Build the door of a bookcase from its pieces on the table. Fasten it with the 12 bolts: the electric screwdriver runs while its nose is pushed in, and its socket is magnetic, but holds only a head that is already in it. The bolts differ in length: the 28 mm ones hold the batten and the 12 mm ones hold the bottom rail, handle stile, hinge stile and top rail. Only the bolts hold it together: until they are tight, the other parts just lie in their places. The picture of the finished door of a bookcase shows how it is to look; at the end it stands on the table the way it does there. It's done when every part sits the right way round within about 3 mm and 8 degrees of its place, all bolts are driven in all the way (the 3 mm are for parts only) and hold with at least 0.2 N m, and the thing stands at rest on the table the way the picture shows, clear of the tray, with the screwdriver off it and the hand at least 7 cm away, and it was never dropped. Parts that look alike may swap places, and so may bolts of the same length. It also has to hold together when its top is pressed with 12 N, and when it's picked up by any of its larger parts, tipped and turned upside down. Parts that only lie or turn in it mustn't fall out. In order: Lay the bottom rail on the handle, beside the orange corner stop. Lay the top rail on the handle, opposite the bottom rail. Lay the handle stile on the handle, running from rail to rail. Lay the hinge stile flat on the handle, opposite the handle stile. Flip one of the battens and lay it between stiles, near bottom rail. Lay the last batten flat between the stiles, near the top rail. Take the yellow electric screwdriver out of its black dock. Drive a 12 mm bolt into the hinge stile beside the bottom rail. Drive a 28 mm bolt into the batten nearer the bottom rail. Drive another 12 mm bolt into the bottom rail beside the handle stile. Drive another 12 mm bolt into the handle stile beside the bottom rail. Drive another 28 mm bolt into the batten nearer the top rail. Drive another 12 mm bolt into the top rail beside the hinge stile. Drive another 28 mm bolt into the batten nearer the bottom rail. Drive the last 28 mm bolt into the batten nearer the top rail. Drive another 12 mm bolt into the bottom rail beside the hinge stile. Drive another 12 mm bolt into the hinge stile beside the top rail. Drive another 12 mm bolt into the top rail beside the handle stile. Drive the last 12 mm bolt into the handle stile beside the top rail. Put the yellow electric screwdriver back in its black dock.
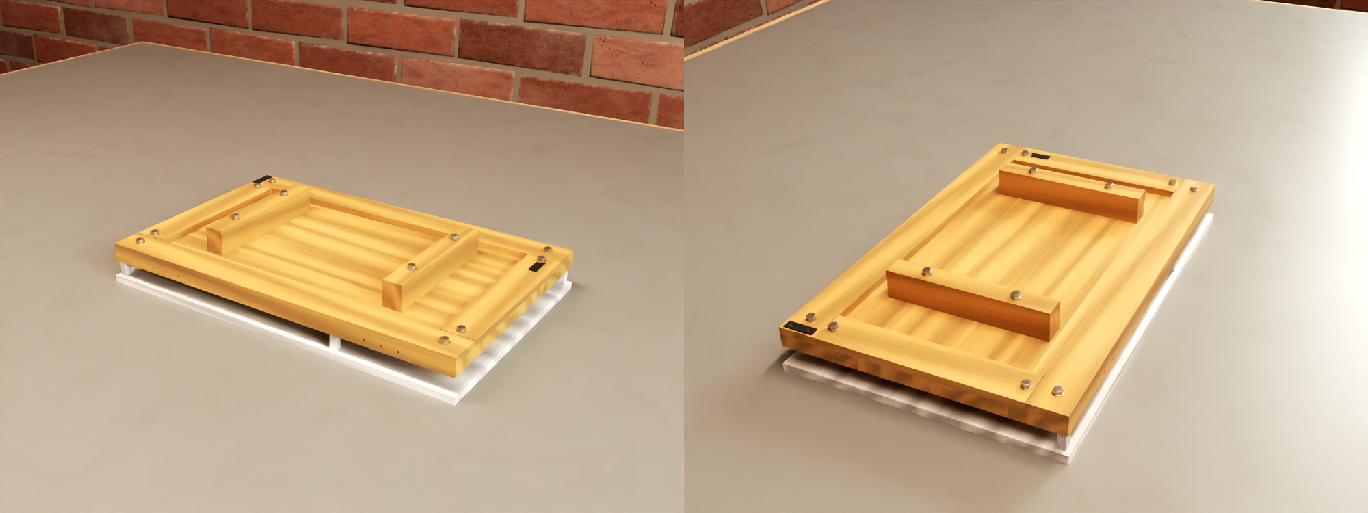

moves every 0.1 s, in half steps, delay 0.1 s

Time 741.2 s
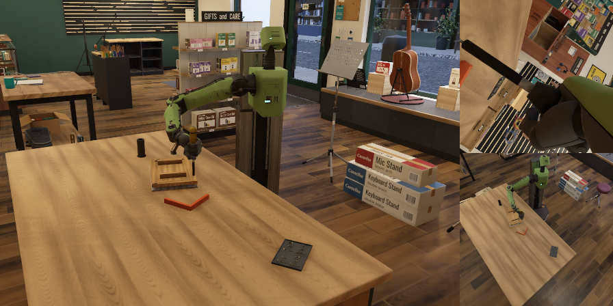C521 R465644637492506401600505492000t535564603i520537568m505536568r491533562e439621757

hold
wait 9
Ri501510489m501508491
hold
hold
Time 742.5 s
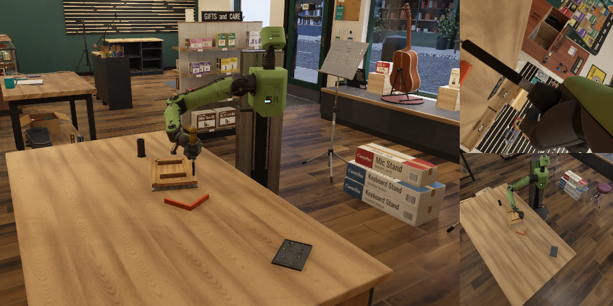C521 R465644637492506401600505492000t535564603i520537568m506536568r491533562e439621757

Rm500508491
hold
hold
hold
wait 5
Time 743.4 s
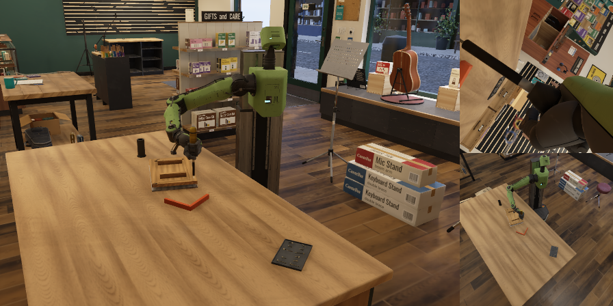C521 R465644637492506401600505492000t535564603i520537569m506536568r491533562e439621757

Rm499508491
Rr500509494
hold
hold
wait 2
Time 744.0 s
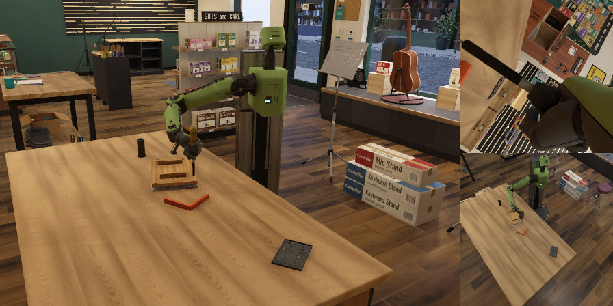C521 R465644637492506401600505492000t535564603i520537569m505536568r491534562e439621757

Ri501509488r499508493
hold
hold
Rm500507491
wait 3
Rm501507490
hold
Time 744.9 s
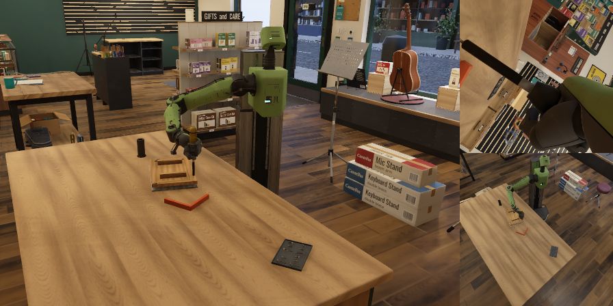C521 R465644637492506401600505492000t535564603i520537569m505536568r491533562e439621757

hold
hold
hold
Rm500508491
Rr499508493
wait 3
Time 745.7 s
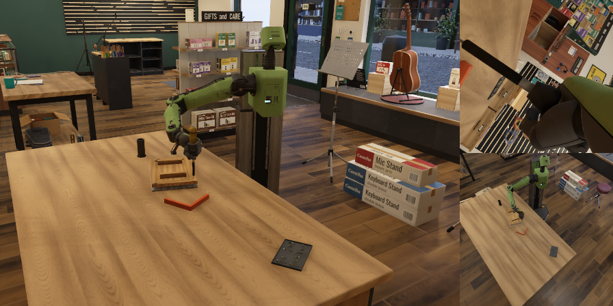C521 R465644637492506401600505492000t535564603i520537568m506536568r491533562e439621757

hold
hold
Rm499508491
Ri502509488
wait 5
Rm500508491
hold
hold
Ri501509488
hold
hold
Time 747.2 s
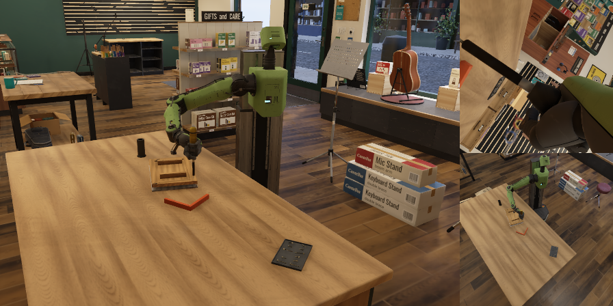C521 R464644637492506401600505492000t535564603i520537568m505536568r491533562e439621757

hold
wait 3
Rm501508491
hold
hold
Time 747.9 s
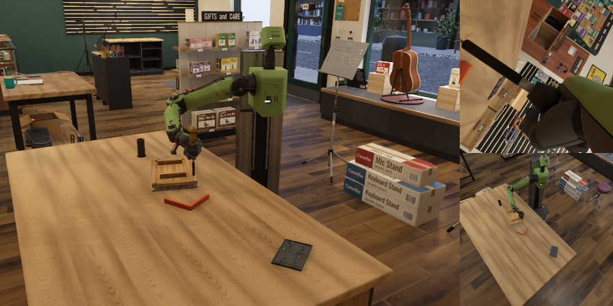C521 R464644637492506401600505492000t535564603i520537568m506536568r491533562e439621757

Ri501510489
hold
Rm500508491
hold
R501502502
R500508506500498500500
R500508506m499508491
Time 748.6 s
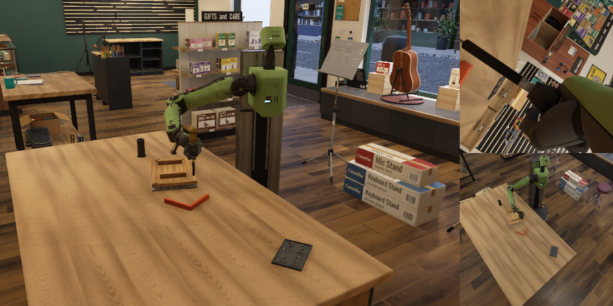C521 R465645637492506401600505492000t535564603i520537569m506536568r491533562e439621757

hold
R501498502502500499500
hold
hold
R500498500
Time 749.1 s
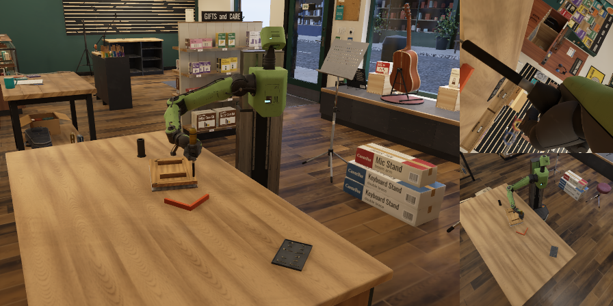C521 R464646638493505400600504493000t535564603i520537569m505536568r491533562e439622757

hold
hold
hold
Rm500507490r499509494
hold
Ri501509488
hold
Rm501508491
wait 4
Rr500508493
Rm500507490
hold
Rr499508493
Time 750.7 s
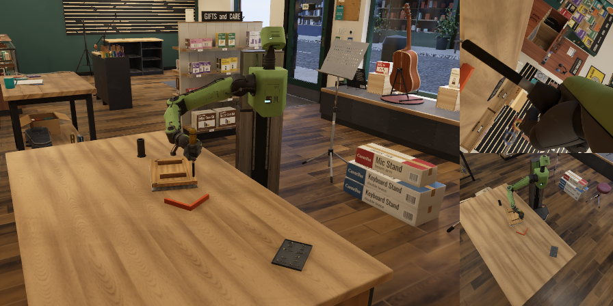C521 R464646638492505400600504493000t535564603i520537568m506536568r491533562e439622757

hold
hold
hold
Rm499508491
hold
hold
hold
Ri502509488
hold
Rm500508491
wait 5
Ri501510489
hold
Rm501508491
hold
hold
hold
hold
Rm500508491
hold
hold
hold
Rm499508491
hold
hold
hold
hold
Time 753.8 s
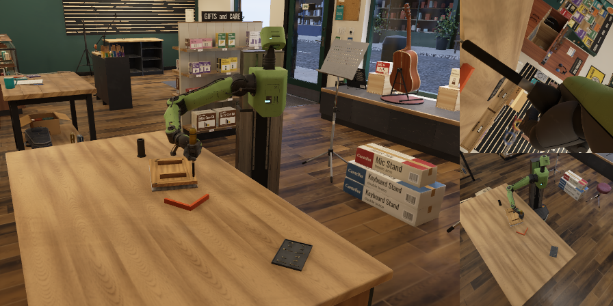C521 R464646638492505400600504493000t535564603i520537569m505536568r491533562e439622757

hold
hold
hold
hold
Ri501509488
Rm500507490
hold
hold
hold
hold
Rm501508491
hold
hold
hold
Rm500508491
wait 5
Rr499509494
Rm499508491
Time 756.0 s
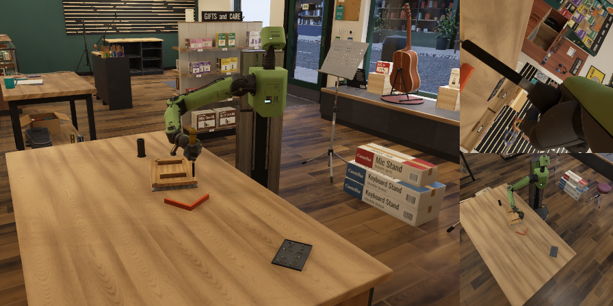C521 R464646638492505400600504493000t535564603i520537568m506536568r491533562e439622757

hold
hold
hold
Rr499508493
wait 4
R503500501m501508491
hold
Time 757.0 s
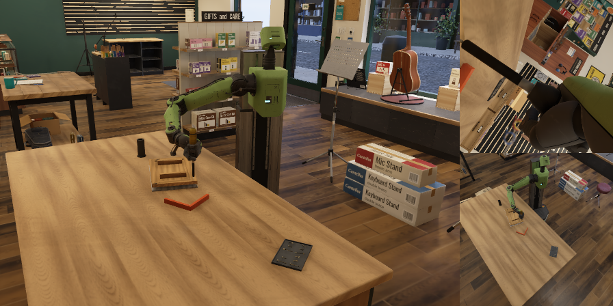C521 R464646638492505400600504493000t535564603i520537568m505536568r490533562e439622757

Ri502510489
hold
R500500500500502500500
hold
hold
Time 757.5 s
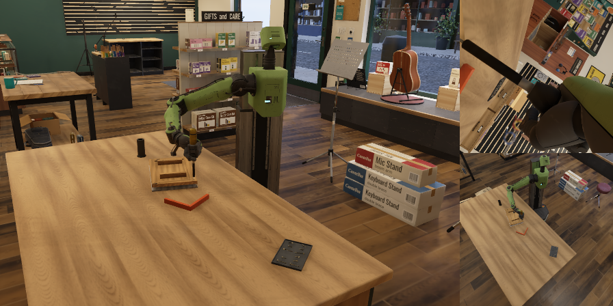C521 R465646638492505400600504492000t535564603i520537569m506536568r490533562e439622757

hold
R501500502m499507490
Ri501509489
hold
hold
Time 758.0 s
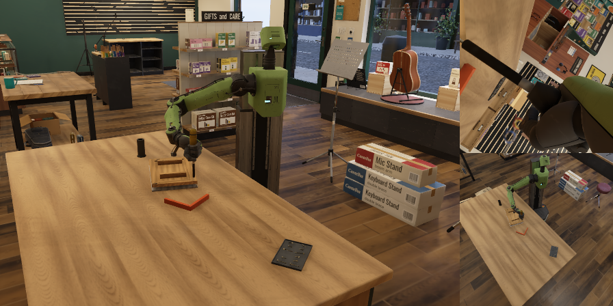C521 R465647638492505400600504492000t535564603i520537569m505536568r490533562e439623757

R501500502
hold
hold
Ri501509488
hold
Rm500508491r500508493
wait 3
R500498500503502501500
R500502500
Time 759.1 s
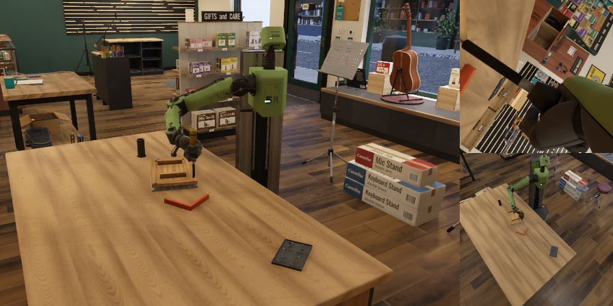C521 R464647638492505400600504492000t535564603i520537568m505536568r491533562e439623757

R500504500
R500506500500502500500m501508491
R500504500500504500500r499508493
R500502500500504500500
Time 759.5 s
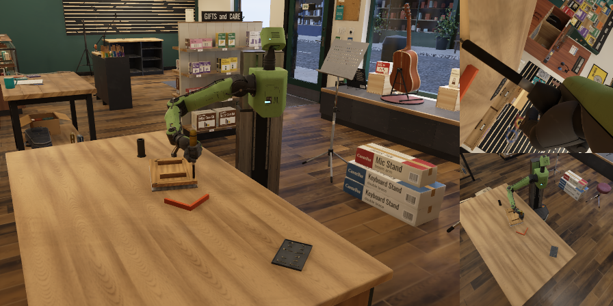C521 R464648638490505401599505490000t535564603i520537568m506536568r491533562e439624757

R498504501500504500500
R497506499
R497506499502504499500
R499506498m500507491
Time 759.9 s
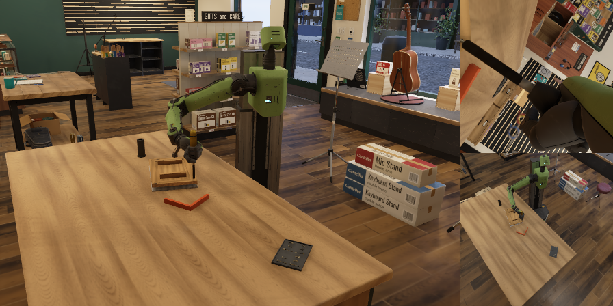C521 R464648638488505401599505488000t535564603i520537568m506536568r491533562e440624758

hold
R500504500498500501500
hold
Rm499508491
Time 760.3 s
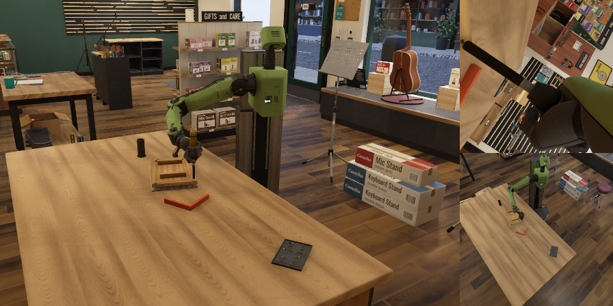C521 R464649638487506401599505487000t535564603i520537568m506536568r491533562e440624758

R499506498
hold
R497506499
hold
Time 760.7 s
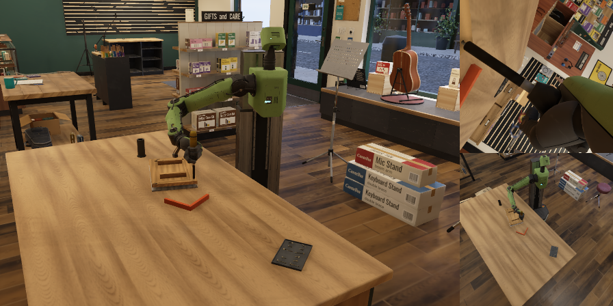C521 R464649637487506401599505487000t535564603i520537568m505536568r491533562e440625758

R498506501498502501500
Rm500507490
hold
Rm501508491
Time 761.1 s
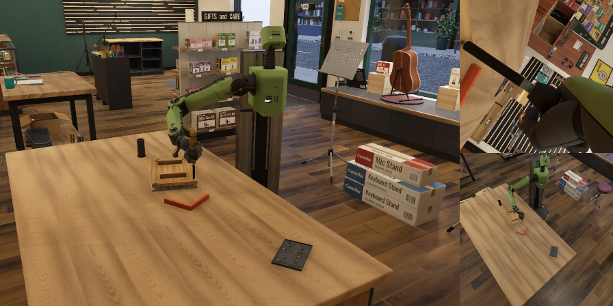C521 R464649638486506401599505486000t535564603i520537568m505536568r491533562e440624758

hold
R497506499
hold
R499506498r499509494
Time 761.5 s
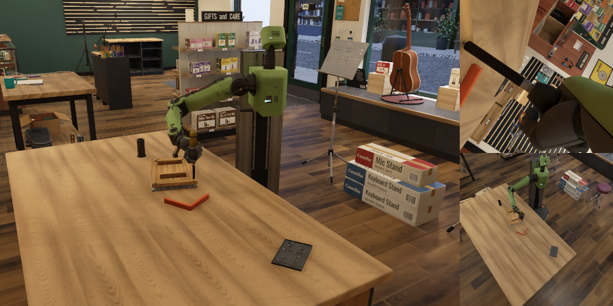C521 R464649638486506401599505486000t535564603i520537568m506536568r491533562e440624758

hold
R499506498
R497506499i502510489
hold
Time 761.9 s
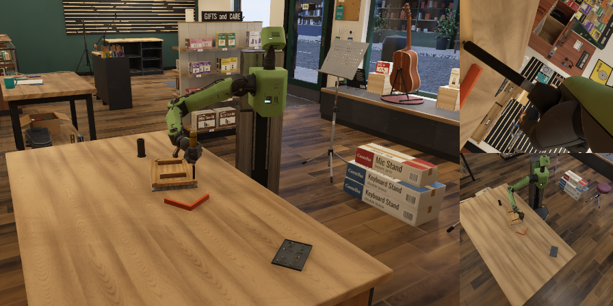C521 R464649637486506401599505486000t535564603i520537568m506536568r490534562e440625758

hold
R499506498500502500500
Rm500507490
R500506500
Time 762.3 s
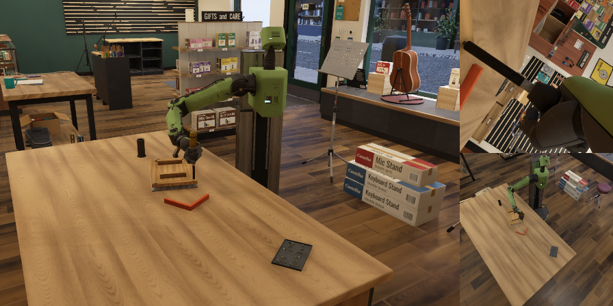C521 R464649637485507401599505485000t535564603i520537569m506536568r490534562e440625758

hold
R498506501i501509488r500508493
hold
R498508501
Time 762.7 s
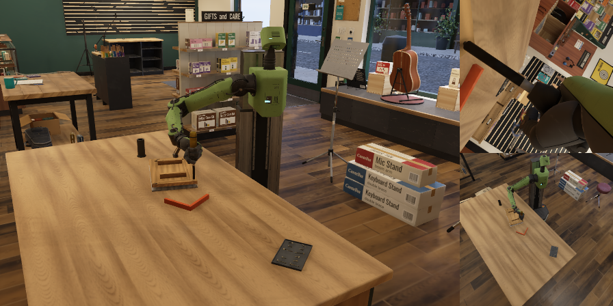C521 R464649637485507401599505486000t535564603i520537569m506536568r491533562e440625758

Rr499508493
hold
R499506498498502501500
hold
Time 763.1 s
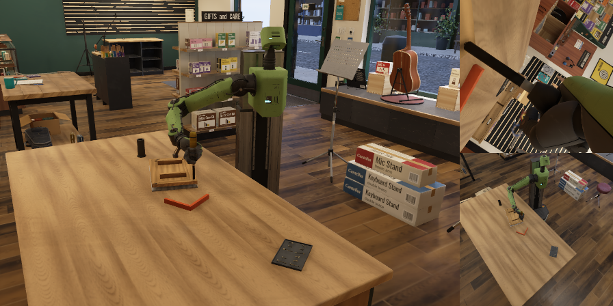C521 R464650638485507401599505485000t535564603i520537568m506536568r491533562e440625758

hold
R498508501
Rm499508491
hold
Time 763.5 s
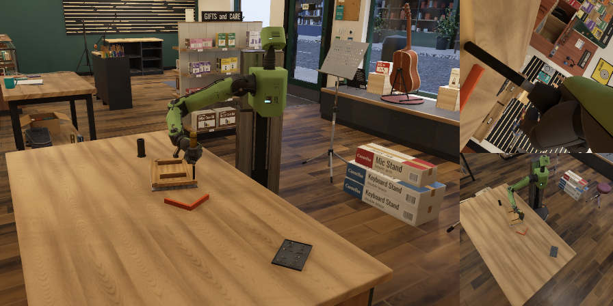C521 R464650638485506401599505485000t535564603i520537568m506536568r491533562e440625758

hold
hold
hold
Rm500508491
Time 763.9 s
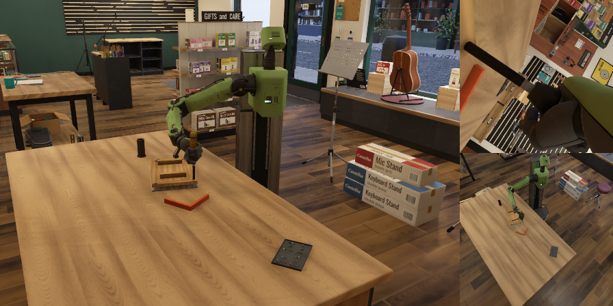C521 R464650638485506401599505485000t535564603i520537568m505536568r491533562e440625758

R497508499
hold
Rm501508491
R499506498498502501500
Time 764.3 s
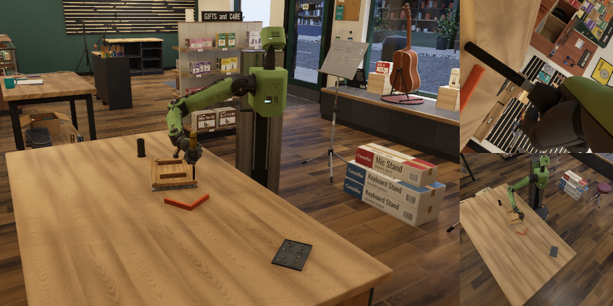C521 R464650638484506401599505485000t535564603i520537568m505536568r491533562e440626758

hold
R497508499m500507490
R497508499
hold
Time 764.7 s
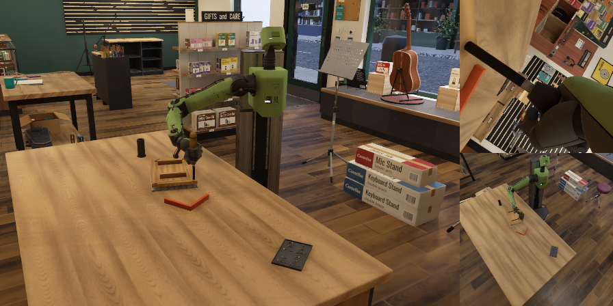C521 R464650638484506401599505485000t535564603i520537569m506536568r491533562e440626758

hold
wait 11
R500502500498498501500
R501498502498496501500
R501498502497494499500
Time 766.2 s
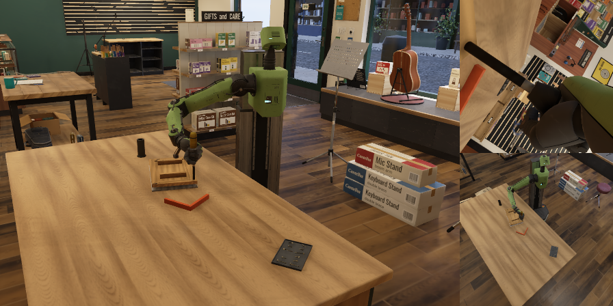C521 R464650638485506401599505485000t535564603i520537569m505536568r491533562e440625758

R496498502498496494500
R487500499500498485500
R478502498504498477500
R473504498504500472500r500508493
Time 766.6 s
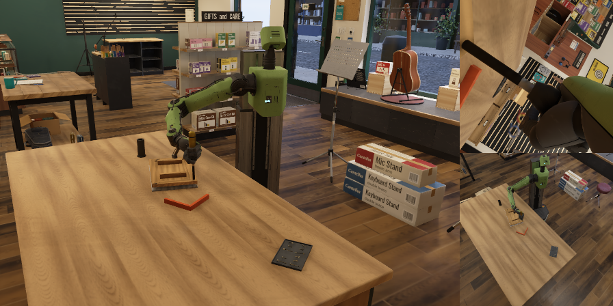C521 R463650638488507401599500488000t535564603i520537569m506536568r491533562e441626758

R472506496504500472500
R473506498504502472500
R475508497505502474500
R476508499504502477500
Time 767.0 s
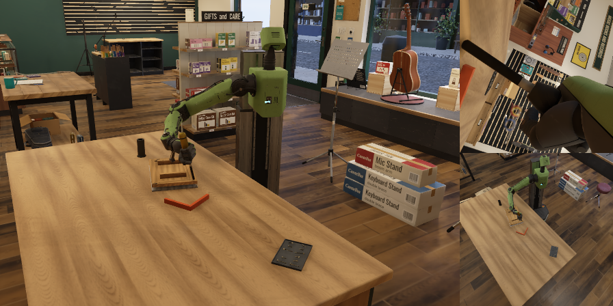C521 R457651637489511401597481487000t535564603i520537569m506536568r491533562e442630757

R478508498504502477500
R480508498504504479500
R485504500503502481500
R492494501502500488500r499508493
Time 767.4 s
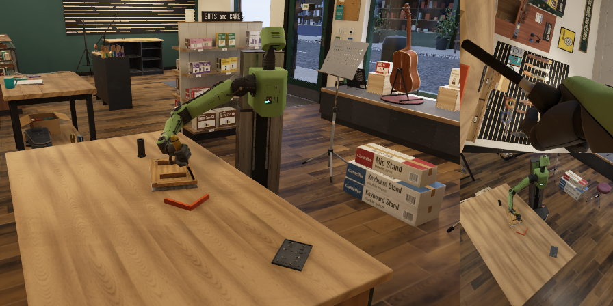C521 R452654636490515402593465485000t535564603i520537569m506536568r491533562e444634756

R496482502500496496500
R500470504503494501500
R499470507509492505500
R497478510518494508500
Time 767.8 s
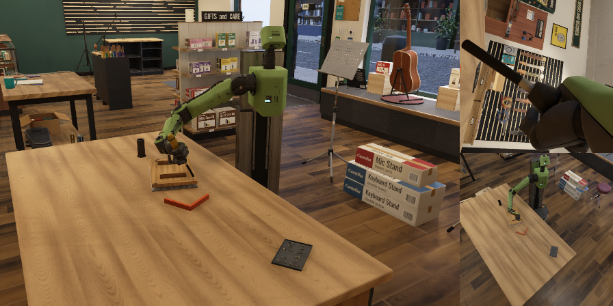C521 R451651637493517402591461487000t535564603i520537569m506536568r491533562e444633755

R498490512521496509500
hold
hold
R502498499
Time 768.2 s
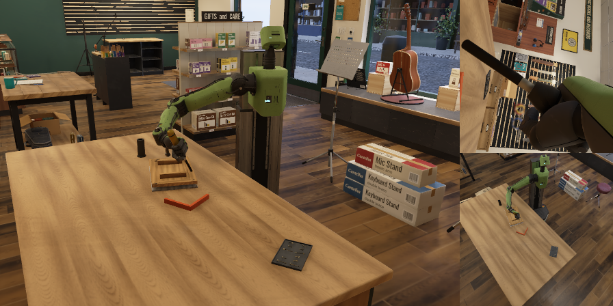C521 R450649639495526404593467486000t535564603i520537569m506536568r491533562e440623756

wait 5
R501498502
hold
hold
hold
hold
Rm499508490
Rr499508494
hold
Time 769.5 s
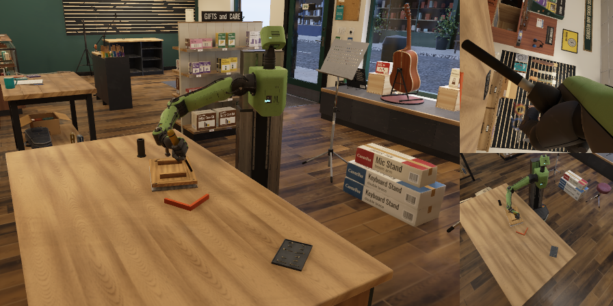C521 R451649638495526404593467486000t535564603i520537569m505536568r491533562e440623756

hold
Rr499508493
hold
hold
Rm500507491
hold
hold
hold
hold
Rm501508491
hold
hold
hold
Rm500507490
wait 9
Rm499507490r500508493
hold
hold
hold
hold
hold
Rm500508491
hold
hold
hold
hold
hold
hold
hold
Rm501507490r499508492
hold
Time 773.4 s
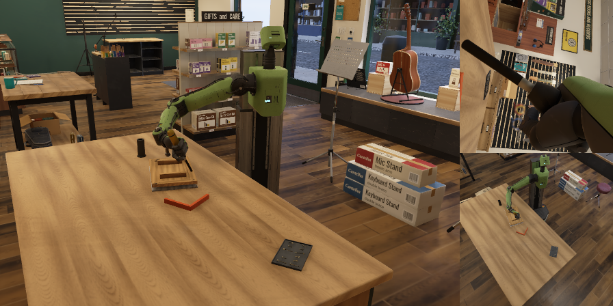C521 R451649638495526404593467486000t535564603i520537569m505536568r491533562e440623756

hold
Ri501509488r499508493
hold
Rm500508491
hold
hold
hold
hold
Rm499508491
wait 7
Rm500507490
Rr499509494
hold
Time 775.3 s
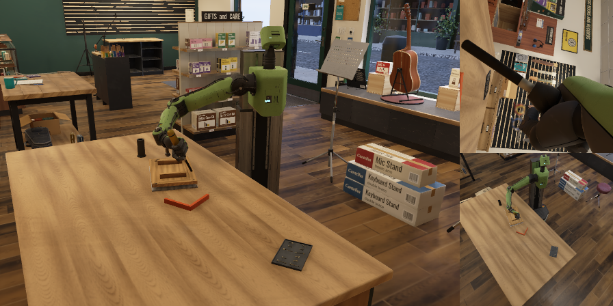C521 R451649638495526404593467486000t535564603i520537568m505536568r491533562e440623756

Rm501508491
hold
hold
hold
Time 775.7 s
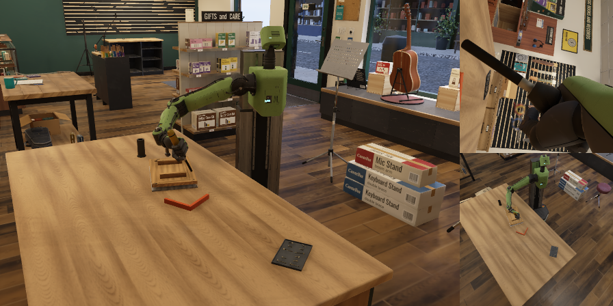C521 R451649638495526404593467486000t535564603i520537569m506536568r490534562e440623756

hold
Rm500507490r500508493
hold
hold
hold
Rr499508493
hold
hold
hold
Rm499507490
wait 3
Rr499508492
hold
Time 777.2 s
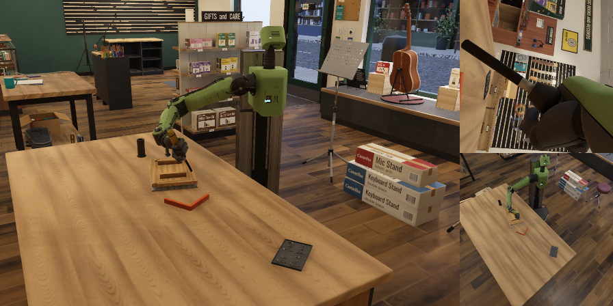C521 R451649638495526404593467486000t535564603i520537569m505536568r491533562e440623756

hold
Rm500508491
hold
Rr499508493
hold
hold
Rm501508491
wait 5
Rr500509493
Rm500507490
hold
hold
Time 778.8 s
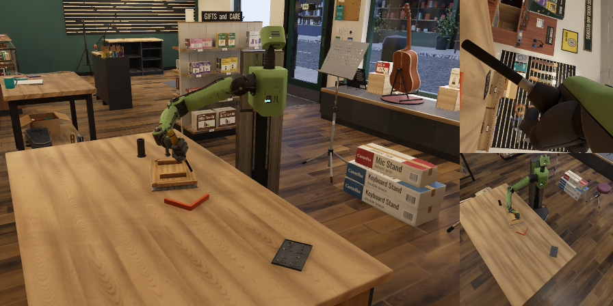C521 R451649638495526404593467486000t535564603i520537568m506536568r491533562e440623756

hold
Rm499508491
hold
hold
hold
Ri502509488
hold
Rr499508493
Rm500507490
hold
hold
Ri501509488
hold
hold
hold
hold
Rm501508491
hold
hold
hold
hold
hold
Rm500507491
hold
hold
hold
Rm499507490
hold
hold
hold
hold
hold
hold
Rm500508491
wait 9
Ri501510488
Rm501507490
hold
hold
hold
hold
hold
Rm500508491
Rr499508494
hold
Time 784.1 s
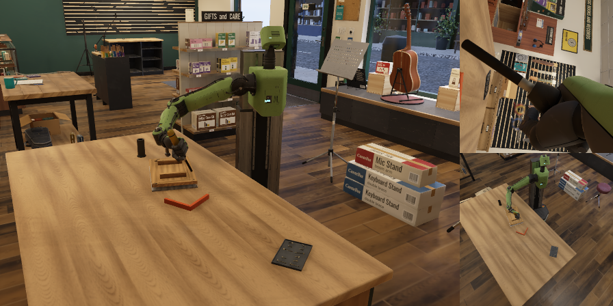C521 R451649638495526404593467486000t535564603i520537568m506536568r491533562e440623756

hold
Rr499508493
hold
Rm499507490
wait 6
Rm500507490
hold
hold
hold
Rm501507490
hold
hold
hold
Rr500508492
hold
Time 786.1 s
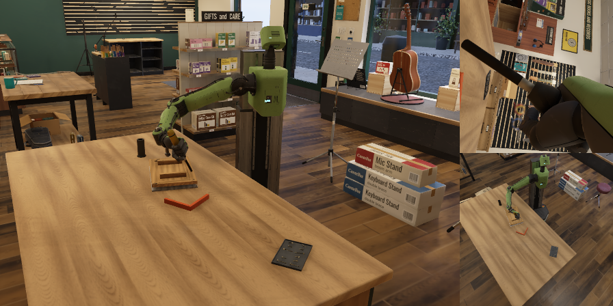C521 R451649638495526404593467486000t535564603i520537569m506536568r490533562e440623756

hold
Rm500508491
hold
Rr499508493
hold
hold
hold
Rm499508491
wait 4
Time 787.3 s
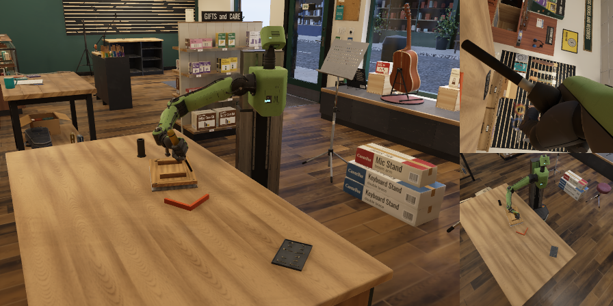C521 R451649638495526404593467486000t535564603i520537568m505536568r491533562e440623756

hold
hold
Rm500507490
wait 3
Rr499509494
Rm501508491
hold
Ri502509489r499508493
hold
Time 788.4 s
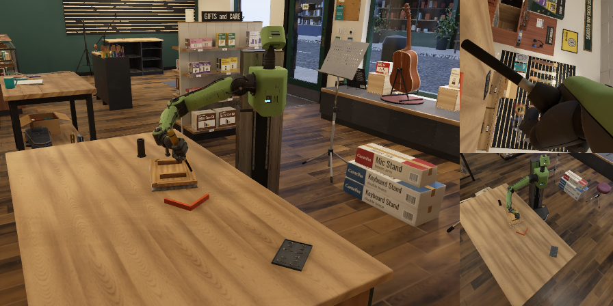C521 R451649638495526404593467486000t535564603i520537569m506536568r491534562e440623756

hold
Rm500507490
hold
hold
Ri501509488
hold
Rm499507490
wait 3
Rr500508492
hold
Rm500507490
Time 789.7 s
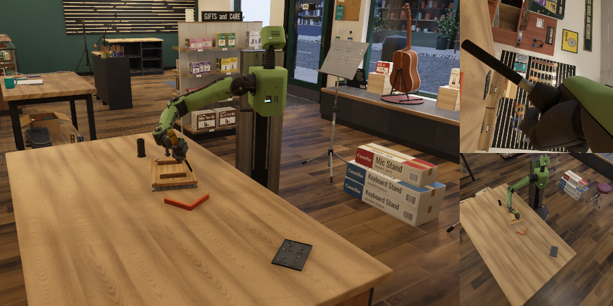C521 R451649638495526404593467486000t535564603i520537569m505536568r491533562e440623756

hold
hold
hold
hold
Rr499508493
hold
hold
Rm501508491
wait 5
Rm500507490
hold
hold
Rm499508491
hold
hold
hold
Ri501509488
hold
Rr499509494
Rm500507490
hold
